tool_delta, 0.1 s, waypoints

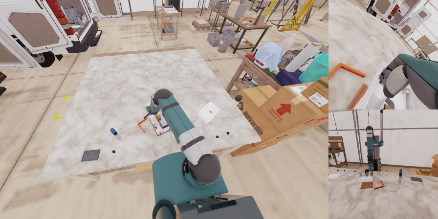R -154 924 630, -3 100 5, -46 -6 89, 0, tips 21 44 80, 16 52 126, 6 44 74. Base. Camera 1083, 0 80 59, 100 0 0

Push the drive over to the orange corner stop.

R511495500501500499500t500500501i501495498m500500500 B500500499
